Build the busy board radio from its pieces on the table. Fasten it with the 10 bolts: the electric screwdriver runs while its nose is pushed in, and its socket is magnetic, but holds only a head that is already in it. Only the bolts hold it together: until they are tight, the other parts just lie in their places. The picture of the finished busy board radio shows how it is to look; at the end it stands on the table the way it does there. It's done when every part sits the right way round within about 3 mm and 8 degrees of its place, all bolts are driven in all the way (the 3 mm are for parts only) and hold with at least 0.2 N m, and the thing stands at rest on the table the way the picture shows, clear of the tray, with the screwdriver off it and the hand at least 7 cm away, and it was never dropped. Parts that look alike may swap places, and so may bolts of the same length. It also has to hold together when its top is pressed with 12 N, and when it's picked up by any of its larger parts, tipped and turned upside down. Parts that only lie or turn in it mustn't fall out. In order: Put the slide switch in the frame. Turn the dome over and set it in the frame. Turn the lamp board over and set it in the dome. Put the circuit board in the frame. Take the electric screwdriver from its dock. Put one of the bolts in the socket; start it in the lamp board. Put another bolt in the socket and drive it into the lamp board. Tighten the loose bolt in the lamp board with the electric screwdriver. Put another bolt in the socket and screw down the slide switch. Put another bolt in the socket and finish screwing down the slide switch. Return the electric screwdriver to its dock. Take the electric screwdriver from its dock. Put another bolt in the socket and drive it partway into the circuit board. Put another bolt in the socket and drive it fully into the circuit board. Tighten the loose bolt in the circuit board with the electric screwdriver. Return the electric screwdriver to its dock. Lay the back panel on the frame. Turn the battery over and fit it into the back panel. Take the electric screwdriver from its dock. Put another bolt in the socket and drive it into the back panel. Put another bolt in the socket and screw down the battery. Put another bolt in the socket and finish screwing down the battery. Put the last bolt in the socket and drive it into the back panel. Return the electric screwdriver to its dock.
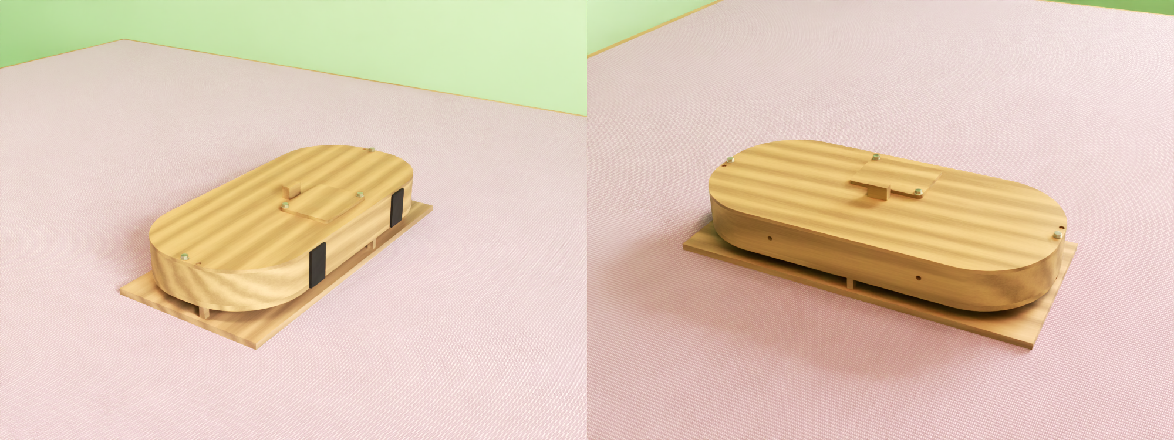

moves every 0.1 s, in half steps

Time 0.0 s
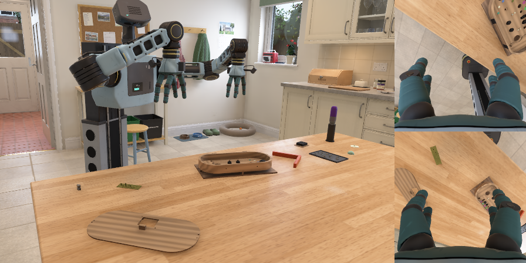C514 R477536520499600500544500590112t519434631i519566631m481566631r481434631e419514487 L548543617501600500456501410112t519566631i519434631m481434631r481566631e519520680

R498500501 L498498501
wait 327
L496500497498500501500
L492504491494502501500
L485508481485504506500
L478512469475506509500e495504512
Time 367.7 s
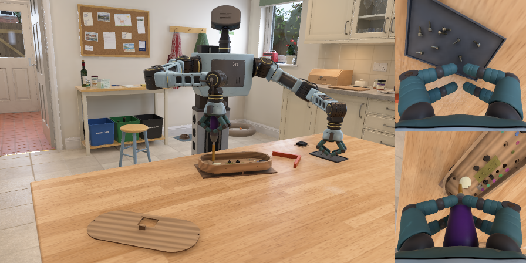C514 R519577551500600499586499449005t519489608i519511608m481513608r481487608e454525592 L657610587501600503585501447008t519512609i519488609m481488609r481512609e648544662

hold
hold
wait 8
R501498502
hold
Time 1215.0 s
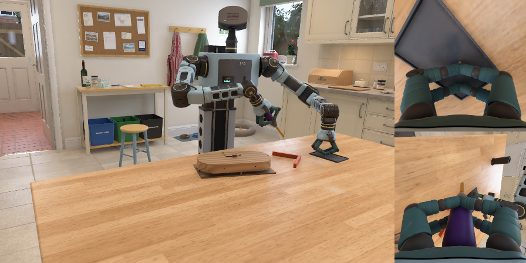C514 R592576612560574530572434519000t519493605i519506603m481513607r481487608e483544599 L658615605500600497401501515000t519505608i519495608m481494608r481506608e659552683

L498482501t500496497m500507495r500493495
L498476501t500495497i500507495r500493495
L498472501t500495496i500508494m500508494r500492494
L497476499
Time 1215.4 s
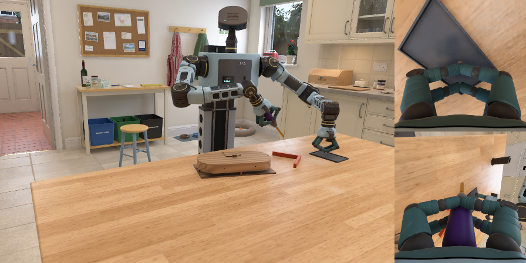C514 R592576612560574530572433519000t519493605i519506603m481513607r481487608e483544599 L658611605500600496401501515000t519504608i519495608m481494608r481505608e660551683

L498480501t500494495i500509493m500509493r500491493
hold
Li500510492m500510492r500490492
Lt500493495
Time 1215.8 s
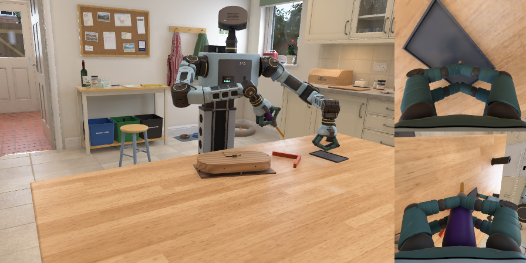C514 R592576612560574530572434519000t519493605i519506603m481513607r481487608e483544599 L658610605500600497401501515000t519504608i519495608m481495608r481505608e660551683

Lt500493494i500511491m500511491r500489491
hold
Lt500494495i500510492m500510492r500490492
L498498501t500496497i500507495m500507495r500493495
Lt500498498i500504497m500505497r500496497
Lt500499499i500502498m500503498r500497498
R496494500 L495498503m500503498r500497498
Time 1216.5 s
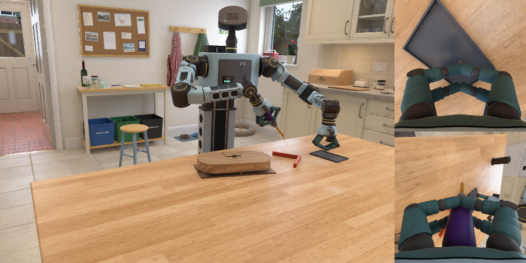C514 R592576612560574530572433519000t519493605i519506603m481513607r481487608e483544599 L658610605500600497401501515000t519505608i519496608m481494608r481506608e660551683

R492490498 L493498504499502503500
R486486496e491486496 L489496509498506505500t500498499i500503498
R485484494 L484496512495512507500m500504497r500496497
R485484494 L478498517492516511500t500497498i500504497m500505496r500495496
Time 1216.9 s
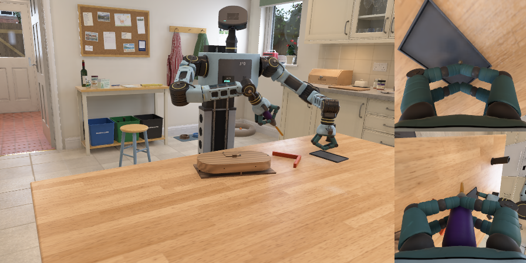C514 R590575611560574530572433519000t519493605i519506603m481513607r481487608e482542599 L656610606497600495402498520000t519504608i519495608m481494608r481506608e660551684

R487486493 L473500522491520512500i500505497m500506496r500494496
R490488494 L466498526488524516500t500496497i500506496
R492492498 L461496529486528519500m500507495r500493495
R496496500 L455496530484530520500t500497498i500504497m500505497r500495497
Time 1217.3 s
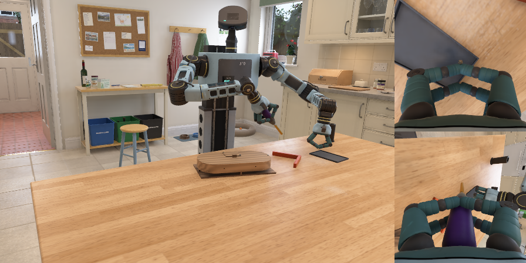C514 R589573610560574530572433519000t519493605i519506603m481513607r481487608e481541599 L651609610486598489406491534000t519504608i519496608m481494608r481506608e662550691

R499500503 L453496531482530521500t500498499i500502498m500503498r500497498
R502502503 L453498531481530520500
R503502505 L456498532481532520500
R502504503 L455496530479532519500
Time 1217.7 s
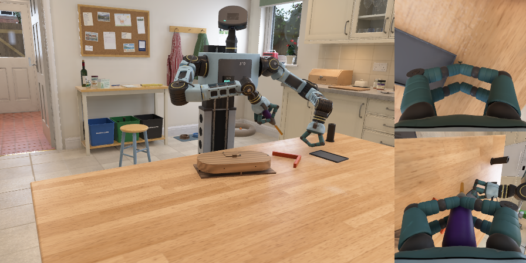C514 R590574611560574530572433519000t519493605i519506603m481513607r481487608e481542599 L643609615473595482416486552000t519504608i519495608m481494609r481506609e664547699

R502504503 L452496529479532519500i500503498
R502504503 L451496527477530520500e509480536
R502504503 L451498527476528518500
R502504503 L453498526475528516500
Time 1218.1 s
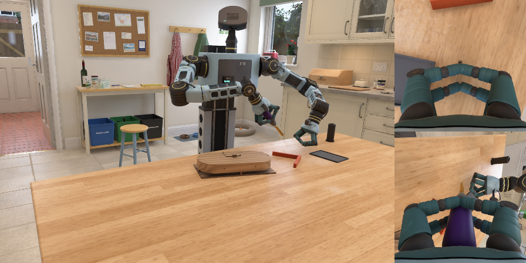C514 R591575611560574530572434519000t519493605i519506603m481513607r481487608e482542599 L634609619459588475428486568000t519504608i519495608m481494609r481506609e665544706

R502502503 L450498526473528517500
R503502505 L450498526473528517500m500504498r500496498
R503502505 L452500525472526516500
R502502503 L455498523476524514500
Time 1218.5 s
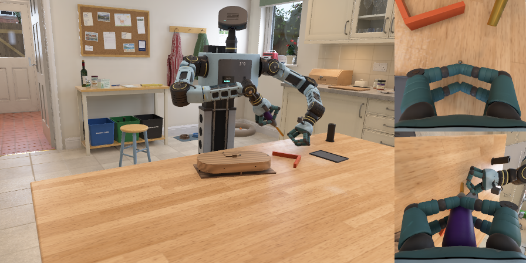C514 R591576612560574530572434519000t519493605i519506603m481513607r481487608e483543599 L627609623448580470440491579000t519504608i519496608m481494609r481506609e666541711

R501502502 L459498521477520513500
L464498518481516511500
R501500502 L468498513483512507500
L476498511489510504500
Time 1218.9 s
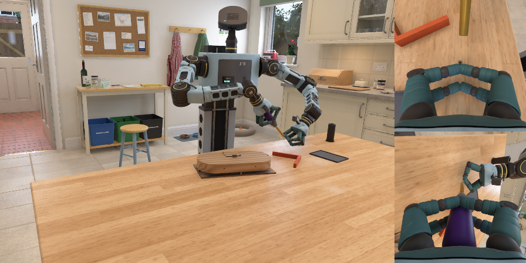C514 R592576612560574530572433519000t519493605i519506603m481513607r481487608e483543599 L620608626440572466450498586000t519504608i519496608m481494609r481506609e665541714

L483498507493508504500
L490500506
hold
hold
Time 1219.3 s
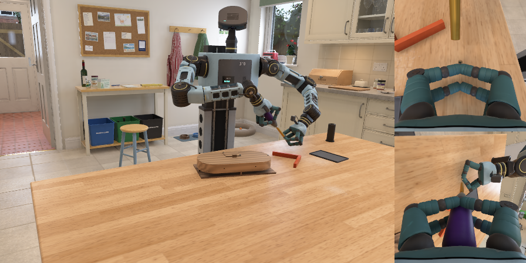C514 R592576612560574530572434519000t519493605i519506603m481513607r481487608e483543599 L618608626438570466452499588000t519504608i519496608m481494609r481506609e665541715

L498498501
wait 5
R497498504
R500502504
R503508510
R509516516
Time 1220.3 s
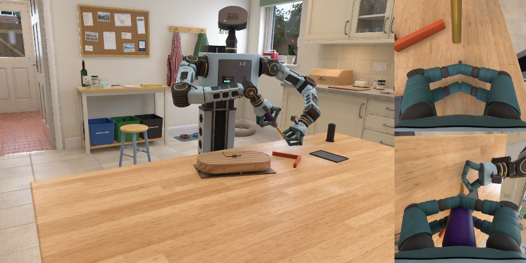C514 R593577612560574530572434519000t519493605i519506603m481513607r481487608e484543599 L618608626438570466452499588000t519504608i519496608m481494609r481506609e665541715

R513518520
R513518520
R509514516
R504510511 L499498503
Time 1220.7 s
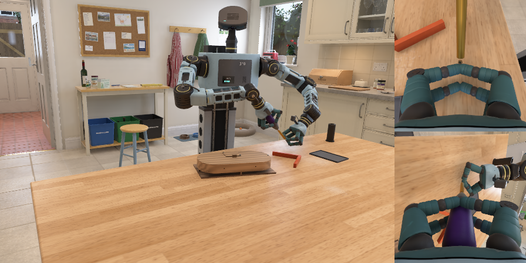C514 R595580615560574530572434519000t519493605i519506603m481513607r481487608e486545600 L618608626438570466452499588000t519504608i519496608m481494609r481506609e665541715

R503504505
hold
R501500502494494497500 L498498501
R498500501473472485500
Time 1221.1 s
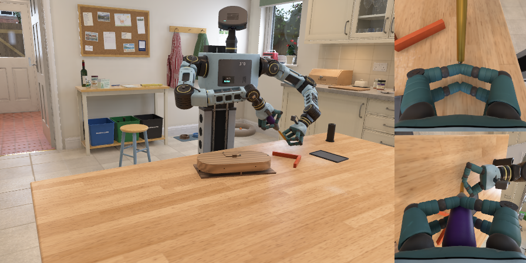C514 R596582616560574529571433522000t519493605i519506603m481513607r481487608e487546600 L619608626438571466452499588000t519504608i519496608m481494609r481506609e665541715

R498498501450446473500
R497498499440432467500
R497498499443434468500
R496498500461456480500
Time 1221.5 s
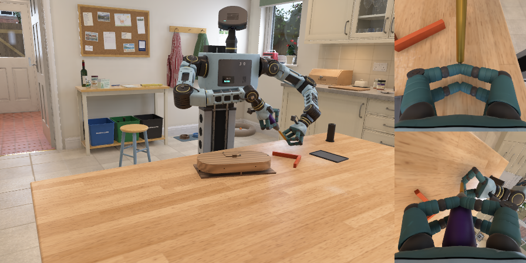C514 R596582615563572528547436561000t519493605i519506603m481513607r481487608e486545600 L619608626438570466452499588000t519504608i519496608m481494609r481506609e665541715

R496498500487486493500
R497498502526530513500
R497498504559566531500e509500500
R497498504579590543500
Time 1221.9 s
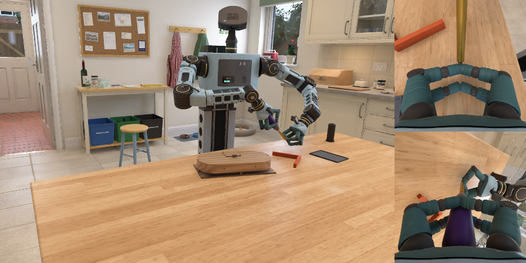C514 R596582615562573529559433544000t519493605i519506603m481513607r481487608e486546600 L619608626438570466452499588000t519504608i519496608m481494609r481506609e665541715

R497496504586598548500
R499496503586600548500
R499496503580592544500
R499498503553562530500
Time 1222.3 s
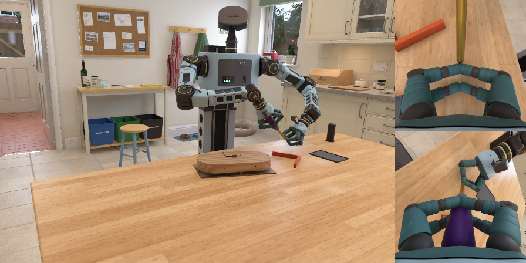C514 R596581616558575532581449471000t519493605i519506603m481513607r481487608e488547600 L619608626438570466452499588000t519504608i519496608m481494609r481506609e665541715

R499498503522524511500
R498500501481480490500
R498500501453448474500
R498500501440432467500
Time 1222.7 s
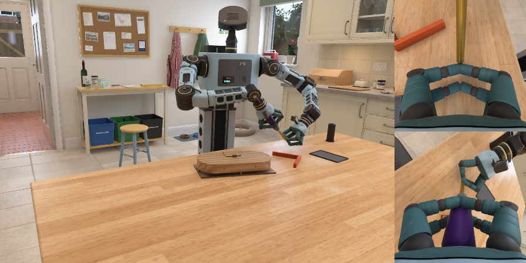C514 R596582616559575531580442486000t519493605i519506603m481513607r481487608e488547600 L619608626438570466452499588000t519504608i519495608m481494609r481506609e665541715

R497498502443434468500
R496498500460456479500e495490496
hold
R496496500
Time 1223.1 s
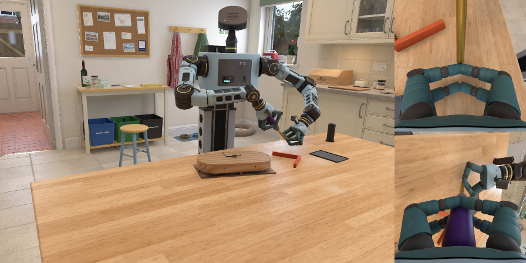C514 R596582616561574529572433519000t519493605i519506603m481513607r481487608e487546600 L619608626438570466452499588000t519504608i519495608m481494609r481506609e665541715

R496494500
hold
R496496500
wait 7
R496498500
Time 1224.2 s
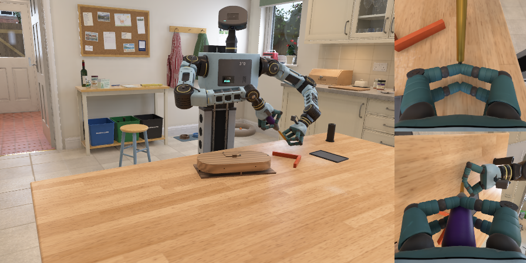C514 R596582616561574529572433519000t519493605i519506603m481513607r481487608e487546600 L619608626438570466452499588000t519504608i519495608m481494609r481506609e665541715

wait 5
R497496502
hold
hold
hold
R496496500
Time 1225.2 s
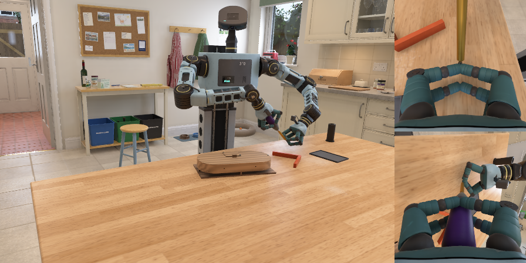C514 R596582616561574529572433519000t519493605i519506603m481513607r481487608e486546600 L619608626438570466452499588000t519504608i519495608m481494609r481506609e665541715

R493492499
R491486496
R487480493
R487478489
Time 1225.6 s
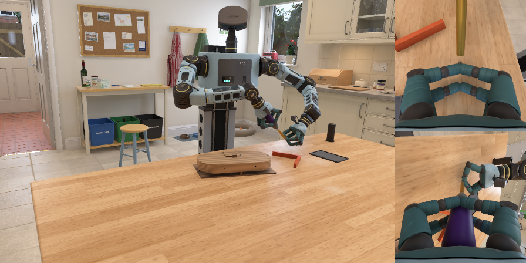C514 R594579615561574529572433519000t519493605i519506603m481513607r481487608e485545600 L619608626438570466452499588000t519504608i519495608m481494609r481506609e665541715

R485478486
R488480486
R489484488
R492488493
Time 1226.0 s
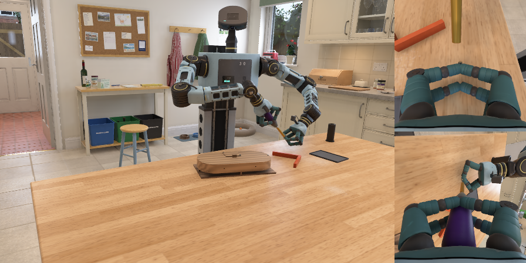C514 R593577612561574529572433519000t519493605i519506603m481513607r481487608e484543599 L619608626438570466452499588000t519504608i519495608m481494609r481506609e665541715

hold
hold
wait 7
R500502504
R505508509
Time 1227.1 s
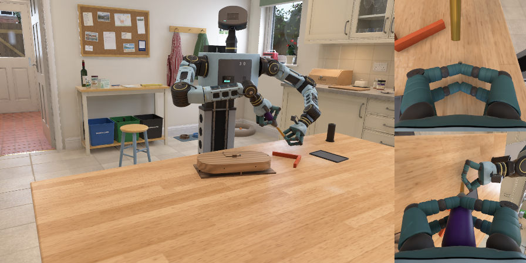C514 R593577612561574529572433519000t519493605i519506603m481513607r481487608e483543599 L619608626438571466452499588000t519504608i519495608m481494609r481506609e665541715

R510516513
R514520517
R514520517
R512518516
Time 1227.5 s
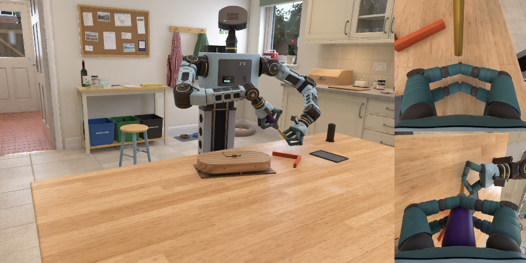C514 R595580614561574529572433519000t519493605i519506603m481513607r481487608e486545600 L619608626438571466452499588000t519504608i519495608m481494609r481506609e665541715

R506512510
R501506506
R497502504
R497500502497496499500
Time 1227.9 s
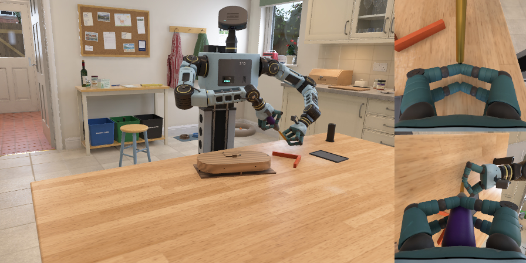C514 R596582616561574529572433519000t519493605i519506603m481513607r481487608e487546600 L619608626438571466452499588000t519504608i519495608m481494609r481506609e665541715

R497500502478476489500
R497500499455450477500
R497500499440434467500
R497498499440432467500
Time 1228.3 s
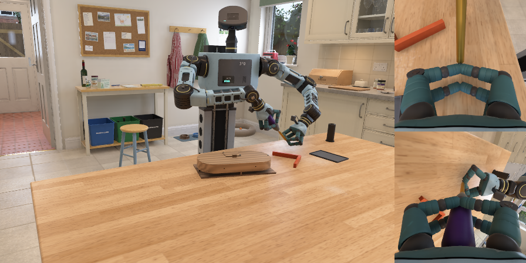C514 R596582615562573528558433547000t519493605i519506603m481513607r481487608e486546600 L619608626438570466452499588000t519504608i519495608m481494609r481506609e665541715

R497498502457452476500
R497498502481478490500
R497498504519520510500
R499498503552560528500e511498499
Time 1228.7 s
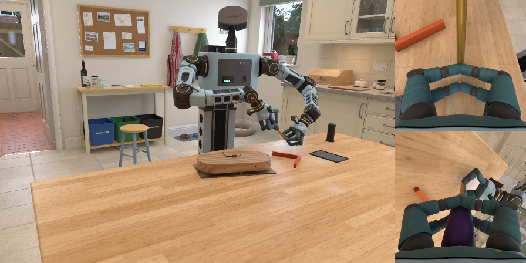C514 R596582615563572528542438566000t519493605i519506603m481513607r481487608e485546600 L619608626438570466452499588000t519504608i519495608m481494609r481506609e665541715

R499496503576586542500
R499496503586596548500
R500496504588598547500
R500496504586596546500
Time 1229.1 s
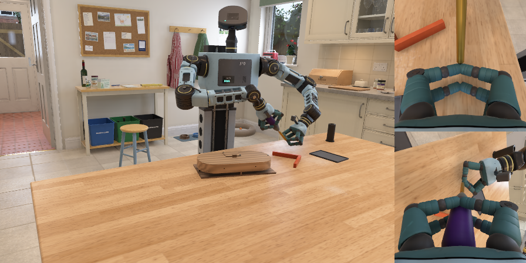C514 R596582616559575531580440491000t519493605i519506603m481513607r481487608e488546600 L619608626438570466452499588000t519504608i519495608m481494609r481506609e665541715

R499496503560570533500
R498496501529534516500
R496498500487488493500
R496500500457452476500
